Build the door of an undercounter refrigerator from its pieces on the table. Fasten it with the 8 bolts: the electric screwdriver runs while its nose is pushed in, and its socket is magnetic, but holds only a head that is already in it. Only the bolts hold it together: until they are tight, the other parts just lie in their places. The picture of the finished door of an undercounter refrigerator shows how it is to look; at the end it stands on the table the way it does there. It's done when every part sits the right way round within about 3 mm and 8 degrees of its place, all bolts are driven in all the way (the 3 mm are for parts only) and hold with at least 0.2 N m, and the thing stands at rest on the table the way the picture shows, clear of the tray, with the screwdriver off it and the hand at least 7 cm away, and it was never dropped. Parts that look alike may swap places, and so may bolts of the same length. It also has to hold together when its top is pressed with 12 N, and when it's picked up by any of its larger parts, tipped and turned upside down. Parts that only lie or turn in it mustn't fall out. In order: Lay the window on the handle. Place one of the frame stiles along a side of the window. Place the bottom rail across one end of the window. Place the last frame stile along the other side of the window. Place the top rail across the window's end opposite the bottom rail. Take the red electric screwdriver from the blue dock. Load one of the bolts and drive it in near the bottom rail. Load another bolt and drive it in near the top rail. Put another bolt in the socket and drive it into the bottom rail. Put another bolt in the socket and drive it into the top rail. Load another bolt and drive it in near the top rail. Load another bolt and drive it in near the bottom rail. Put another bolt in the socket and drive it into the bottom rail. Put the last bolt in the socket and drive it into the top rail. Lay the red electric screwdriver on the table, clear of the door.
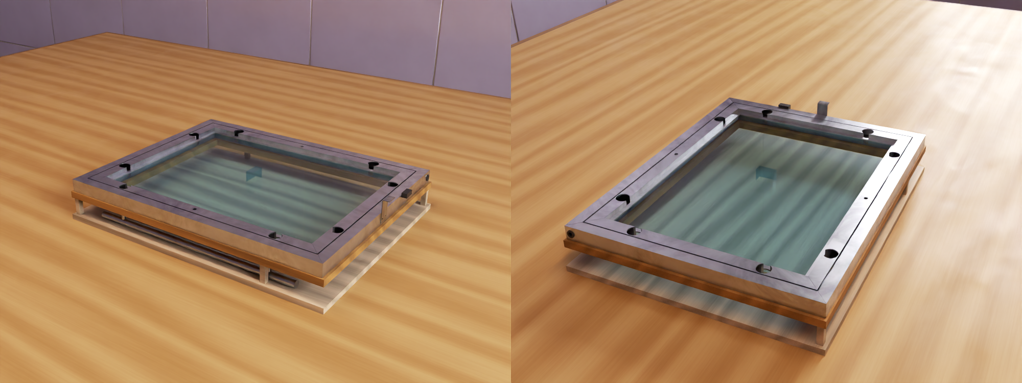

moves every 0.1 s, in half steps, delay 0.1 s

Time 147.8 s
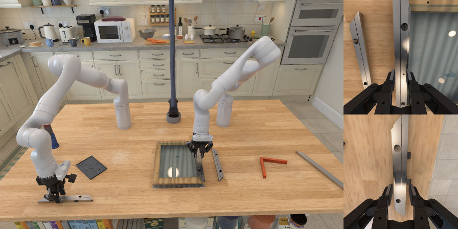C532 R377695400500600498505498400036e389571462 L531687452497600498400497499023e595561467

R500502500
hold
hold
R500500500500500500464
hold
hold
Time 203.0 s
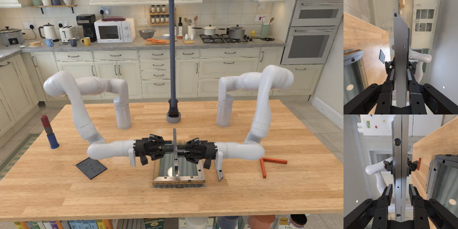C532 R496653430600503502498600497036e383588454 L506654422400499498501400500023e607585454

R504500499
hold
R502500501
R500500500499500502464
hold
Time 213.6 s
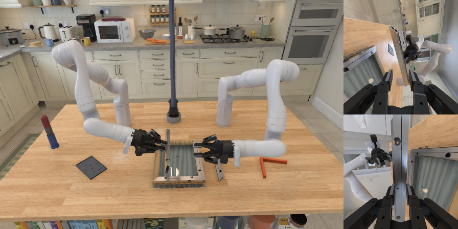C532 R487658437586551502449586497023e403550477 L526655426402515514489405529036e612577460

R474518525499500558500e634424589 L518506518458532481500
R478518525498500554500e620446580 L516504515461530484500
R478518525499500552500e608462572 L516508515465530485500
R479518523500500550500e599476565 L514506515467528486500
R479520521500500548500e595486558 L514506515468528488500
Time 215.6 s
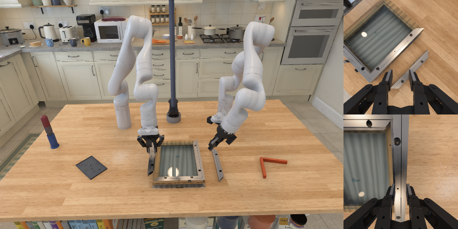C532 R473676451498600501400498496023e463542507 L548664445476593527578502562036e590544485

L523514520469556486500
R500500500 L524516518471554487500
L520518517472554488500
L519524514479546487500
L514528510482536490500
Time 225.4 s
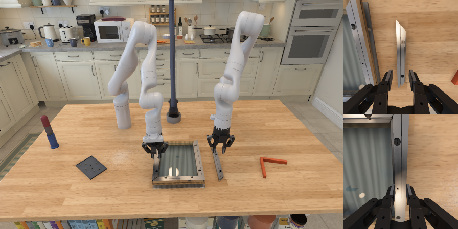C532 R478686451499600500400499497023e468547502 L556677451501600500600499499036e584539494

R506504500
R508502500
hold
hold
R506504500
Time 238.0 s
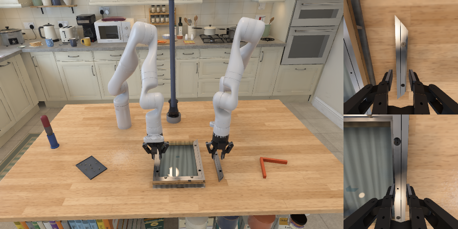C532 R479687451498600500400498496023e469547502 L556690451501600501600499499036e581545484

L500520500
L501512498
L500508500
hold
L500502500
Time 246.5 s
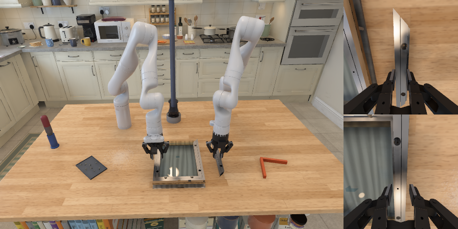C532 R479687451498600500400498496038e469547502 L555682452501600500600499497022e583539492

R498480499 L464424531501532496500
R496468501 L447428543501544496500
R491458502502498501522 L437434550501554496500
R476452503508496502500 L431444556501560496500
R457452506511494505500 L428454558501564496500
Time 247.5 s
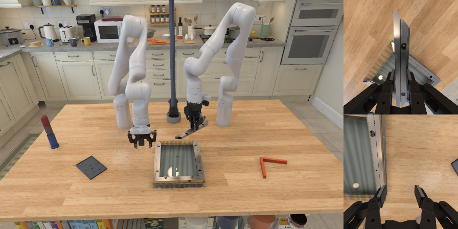C532 R457671455491598515401494486060e455541502 L523658478504600498552496415022e576532507

R394488520526486510500 L429542556501560502500
R394486520526486510500e486518458 L439552550501552502500
R394486518526486510500 L448556541501542504500
R392488518526486512500 L464552529501530504500
R392488518526486512500 L478542516501520502500
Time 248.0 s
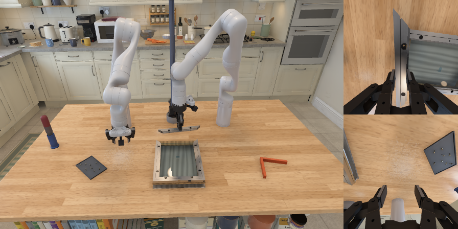C532 R429667460480592535405490471060e450544492 L507670491501600498507498400022e564540496

R392488518526486512500 L489528507
R392490518526486510500 L497518503
R392490518526486510500 L500508500
R392490518524486511500e487530454 L502504499
R394492520524486511500
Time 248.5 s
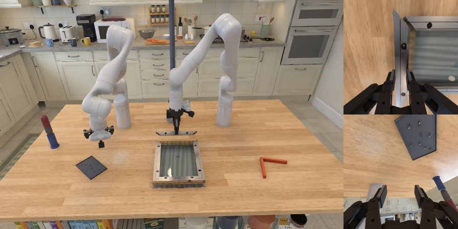C532 R401664464467580551410491457060e444551480 L505676492500600498501498400022e561542493

R392492518524486511500 L502500499500500500500
R392492518526486512500 L500498500
R394492518526484510500
R394492518524484509500
R395492516524486511500e483540459
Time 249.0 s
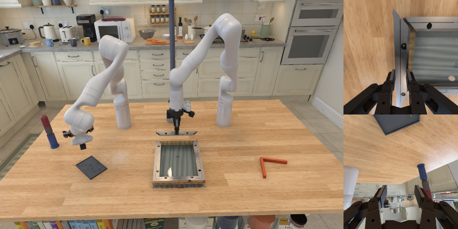C532 R373662469454563562417494444060e437559469 L505676492500600498501498400022e561542493

R395494516524486511500
R398496519522484511500
R406500522520486510500
R420504522517490507500
R437506523511492505500
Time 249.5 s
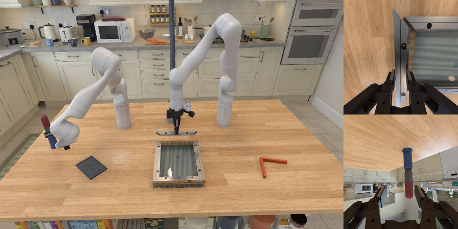C532 R347661474442546567424500435060e430569459 L505676492500600498501498400022e561542493

R454508522507494504500
R474510515
R488508511
R496504505
hold
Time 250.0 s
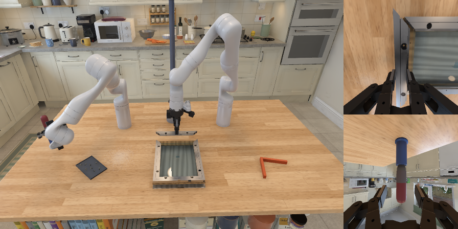C532 R338663479439542567426502432060e427572457 L505676492500600498501498400022e561542493

hold
hold
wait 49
L500502500
L501506498
L502512494
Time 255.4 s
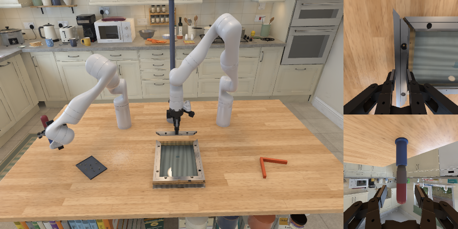C532 R338663479439542567426501432060e428572457 L505676492500600498501498400022e561542493

L501520490
L500526487
L500530485498500501500
L502528486
L501524490
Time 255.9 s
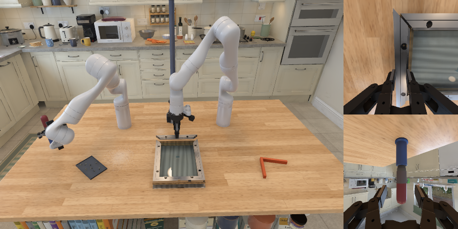C532 R338663479439542567426501432060e428572457 L505682489500600498501498400022e558545489

L500518494
L499512498
L501508498
L502506499
hold
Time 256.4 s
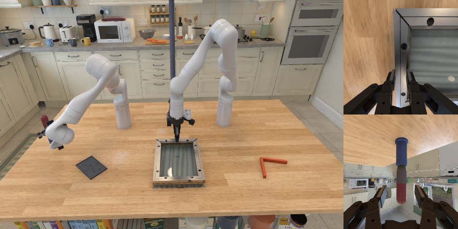C532 R338663479439542567426501432060e428572457 L505686488500600497501497400022e556547488

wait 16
L501502496500498500500
L502502494
hold
L501502496
L501502496
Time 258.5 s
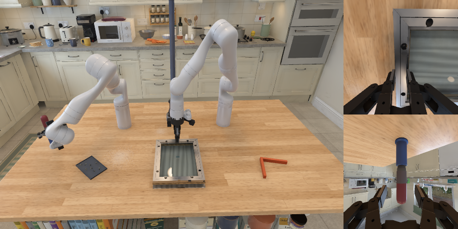C532 R338663479439542567426501432060e428572457 L506686487500600497501497400022e556547488

L502502494
hold
L502502492
L501502490
hold
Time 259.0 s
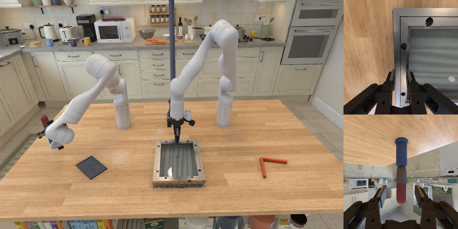C532 R338663479439542567426501432060e428572457 L506687487500600498501498400022e556547487

L502504492
L501504496
hold
L501506498
hold
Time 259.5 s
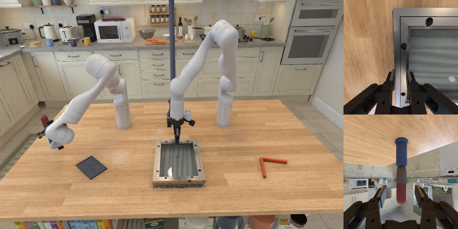C532 R338663479439542567426501432060e428572457 L505687487500600498501498400022e556547487

hold
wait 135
R496500501500502500500
R490504505500508500500
R481510513500520500500
R471514519500530500500
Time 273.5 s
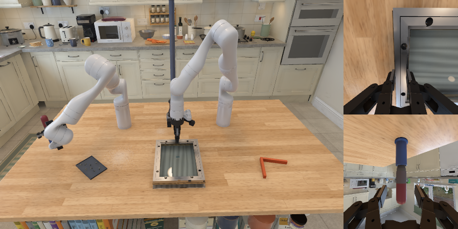C532 R337663480442542570424501435060e423574455 L505687487500600498501498400022e556547487

R463520524500536500500
R460524534500536500500e418550475
R464526542500528500500
R471522541500518500500
R478520537500510500500
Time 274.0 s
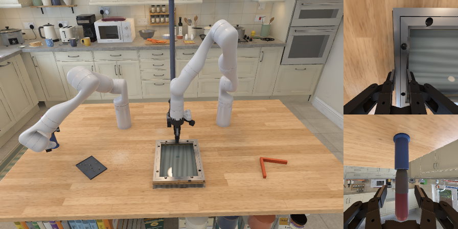C532 R328669487463542583409501459060e405584450 L505687487500600498501498400022e556547487

R486516531
R493512523
R497506511
R496502505
hold
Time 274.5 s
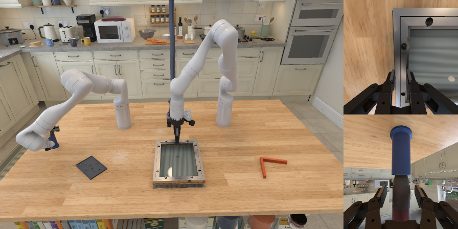C532 R325672493465542584408501462060e402585450 L505687487500600498501498400022e556547487

hold
R501500498500500500460
R501500498500500500460
R500500500500500500460
hold
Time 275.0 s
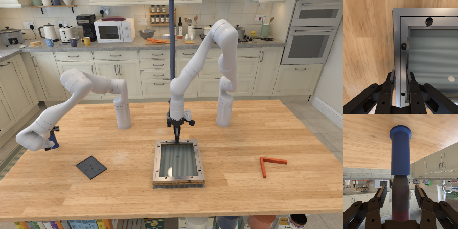C532 R325672494465542584408501461041e402585451 L505687487500600498501498400022e556547487

R500500500500500500460
R500500500500500500490
R500500500500500500490
R500500500500500500490
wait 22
R500492500 L501502498
R500482500 L500500500500500500515
R500464500
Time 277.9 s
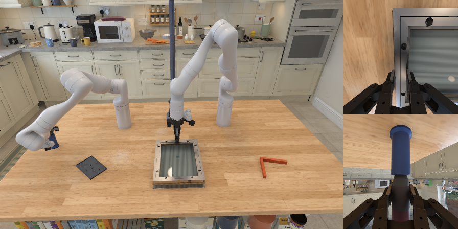C532 R325671494466542584408501462035e402584451 L505687487500600498501498400022e556547487

R501450498
R500436500
R502428501 L500498500
R505424497500496500500 L500490500
R512426493502492501500e536452526 L500480500
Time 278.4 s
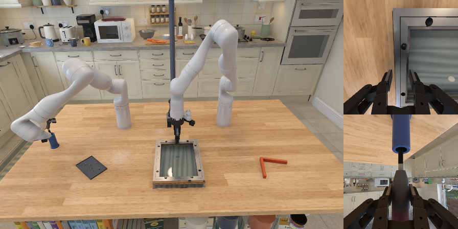C532 R325655493465542583408501460035e405572457 L506686487500600498501498400038e557547487

R529434488502486501500 L499468498500498500500
R543442482502480501500 L499456496502494501520
R561450472500468500500 L497442489504484499500
R576456469500462500500 L498434480507474498500
R587462461500458500500 L490430470509462498500
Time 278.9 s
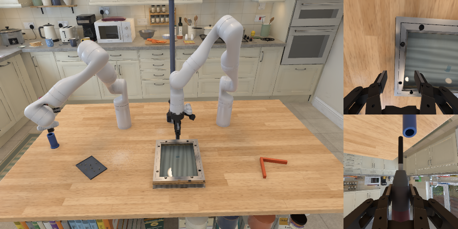C532 R338640488447542573420501441035e425557469 L505673485500600500512500401058e564542492

R590466458502456501500 L491434462511450497500
R592472459502454501500e591454580 L489436455515442498500
R594474459500454500500 L487438452515436498500
R594476459500456500500 L488438450516434496500
R594478459500456500500 L487440452518434497500e503510484
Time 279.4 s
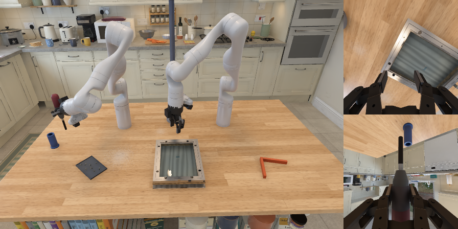C532 R362633478422542545450501413035e446543491 L502656474498599511560510420058e567541492

R596482460502454501500 L488442448518434497500
R596484460501454502500 L488442448516434496500
R596486460500454500500 L488442450515434498500
R596488460500454500500 L486444450515434498500
R596490458500454500500 L486446448516434496500
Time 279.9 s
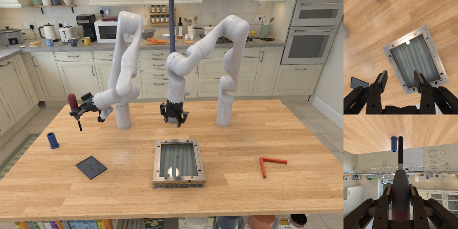C532 R388629467410542508491501400035e453536511 L499640461490597522594517470058e568543490

R598494459500454500500 L486446448518434497500
R598498459500454500500e518494545 L486446448515434498500
R598500459500454500500 L486448448515434498500
R598502461500454500500 L486448450515436498500
R596502460500454500500 L490450451515436498500
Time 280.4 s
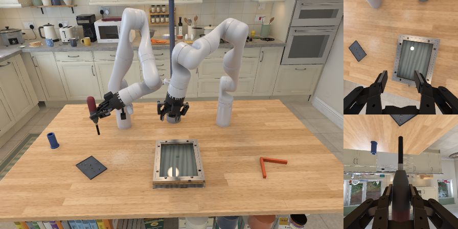C532 R413628457414542471533501406035e457534522 L495626448477594525594515530058e566545486

R591506461500454500500 L489452453515438498500
R589510460500456500500 L487456452515440498500e478508496
R592514459500456500500 L487456452515440498500e466506502
R598516459500456500500 L485454452515438498500e460506507
R599520461500454500500 L485460454513440498500
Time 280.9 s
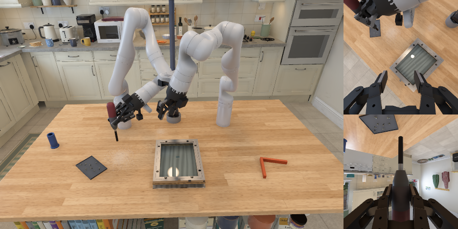C532 R438631446432542439567501426035e460535527 L492613435465591521563506577058e560547486

R597522462500452500500 L485472460511448497500
R597526462498452499500 L486484471509460498500
R597526462498454499500e521508506 L487496479506470500500
R597528462500454500500 L489504488504482501500
R593528463500456500500 L491508495
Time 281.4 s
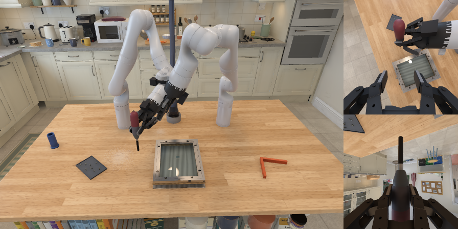C532 R463638436463541417592502460035e465537528 L488609428460590515534499594058e557549485

R585528467501460498500 L496508499500498500500
R571524473501466498500
R548516479500474500500
R529510486500482500500
R516504490
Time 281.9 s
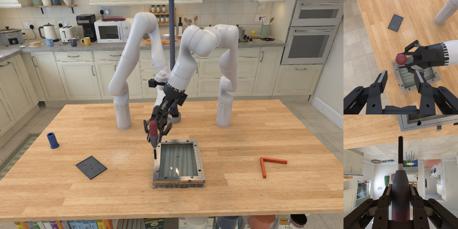C532 R480644430487542410599502486035e469539525 L488610428460590515533499594058e557549485

hold
hold
R498498499500498500500
hold
hold
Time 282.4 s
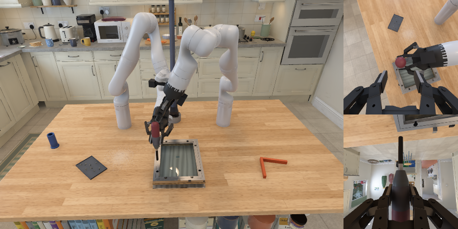C532 R480644430489542410599501488035e468539525 L488610428460590515533499594058e557549485

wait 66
L498504499
L494510500
L489520503
L484532506
L481540507
